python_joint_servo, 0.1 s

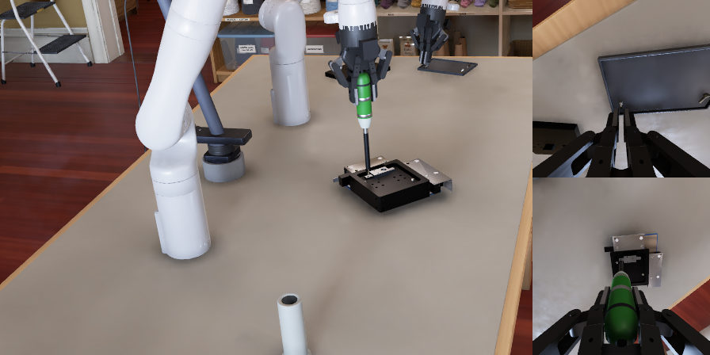R joints 10 26 -48 96 22 68 66, 369 -52 239, 2 -2 -100, 77 64 0, 31. L joints -52 56 12 71 -12 74 0, 339 742 39, -13 -31 -94, 92 -40 0, 6. Camera 810 -1582 851, -36 82 -44, 93 35 -12
right.servo_j([0.168, 0.452, -0.844, 1.678, 0.388, 1.188, 1.150])
right.gripper.move(0.031)
left.servo_j([-0.909, 0.985, 0.208, 1.243, -0.218, 1.284, -0.005])
left.gripper.move(0.006)

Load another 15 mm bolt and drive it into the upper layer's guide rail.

right.servo_j([0.171, 0.455, -0.842, 1.678, 0.389, 1.186, 1.147])
right.gripper.move(0.000)
left.gripper.move(0.008)
